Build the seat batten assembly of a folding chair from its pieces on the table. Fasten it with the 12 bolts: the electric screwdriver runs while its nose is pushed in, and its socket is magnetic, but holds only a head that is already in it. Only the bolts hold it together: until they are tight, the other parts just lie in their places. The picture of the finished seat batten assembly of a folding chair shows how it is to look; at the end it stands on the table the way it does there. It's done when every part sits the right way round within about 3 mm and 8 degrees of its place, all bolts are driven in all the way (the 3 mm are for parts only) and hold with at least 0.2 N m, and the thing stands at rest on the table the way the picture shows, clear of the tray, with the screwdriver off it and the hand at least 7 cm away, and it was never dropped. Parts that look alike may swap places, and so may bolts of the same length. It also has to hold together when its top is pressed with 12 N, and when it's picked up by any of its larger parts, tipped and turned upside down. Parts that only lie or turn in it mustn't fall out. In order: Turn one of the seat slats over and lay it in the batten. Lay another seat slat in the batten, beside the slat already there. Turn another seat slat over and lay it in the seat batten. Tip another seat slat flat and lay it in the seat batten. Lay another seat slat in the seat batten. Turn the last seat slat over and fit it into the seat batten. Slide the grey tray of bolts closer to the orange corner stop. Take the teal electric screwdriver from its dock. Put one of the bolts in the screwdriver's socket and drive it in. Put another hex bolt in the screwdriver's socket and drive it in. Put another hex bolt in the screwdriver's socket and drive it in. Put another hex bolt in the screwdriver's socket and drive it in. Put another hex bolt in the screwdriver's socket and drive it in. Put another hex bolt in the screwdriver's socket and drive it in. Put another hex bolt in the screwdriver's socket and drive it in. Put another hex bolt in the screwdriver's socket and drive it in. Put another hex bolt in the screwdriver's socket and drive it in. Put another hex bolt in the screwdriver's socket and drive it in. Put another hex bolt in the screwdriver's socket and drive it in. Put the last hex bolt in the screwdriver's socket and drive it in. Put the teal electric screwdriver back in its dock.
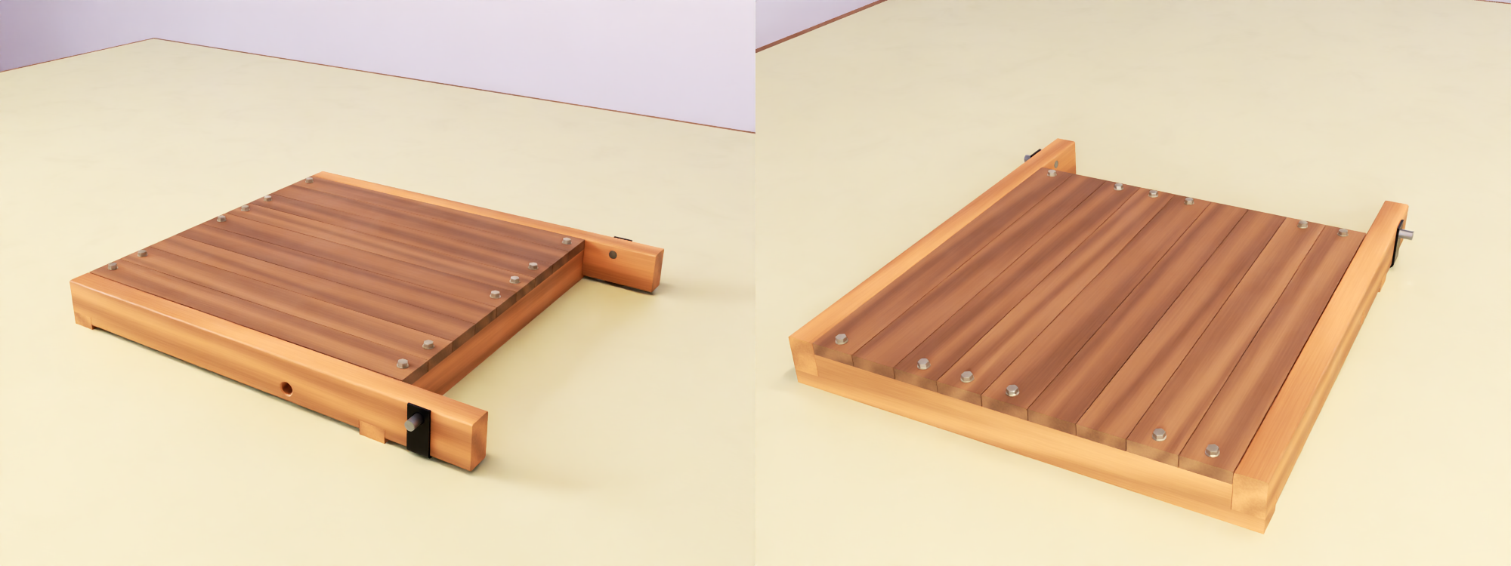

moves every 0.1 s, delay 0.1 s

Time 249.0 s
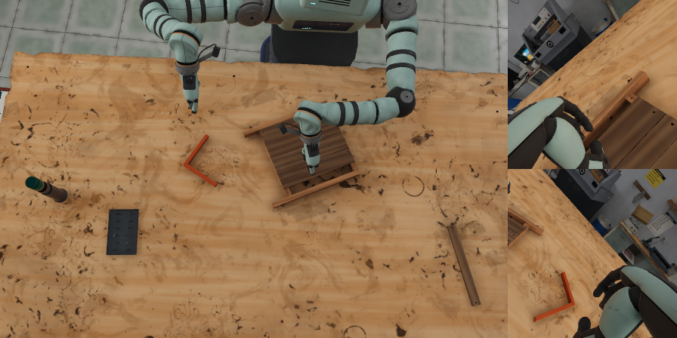C576 R459808380502600500496500400020t513517591i514562591m506537562e425805454 L544845343495600499467499594013t514479589i514442590m505464561e611812383

Lt500503501
hold
hold
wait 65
R502502501
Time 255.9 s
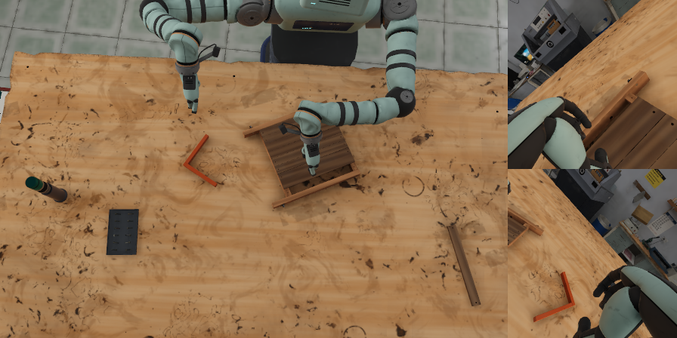C576 R459808380502600500496500400020t513517591i514562591m506537562e425805454 L544845343495600499467499594020t514484591i514438591m505464563e611812383

R505508500
R509519497e499512495
R513532493
R516538492
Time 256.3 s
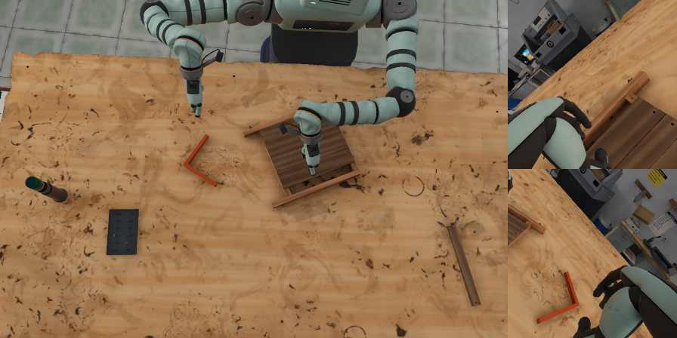C576 R462817378502600500496500400020t513517591i514562591m506537562e425809452 L544845343495600499467499594020t514484591i514438591m505464563e611812383

R516539493e500524492
R513532495
R510521497
R506509500
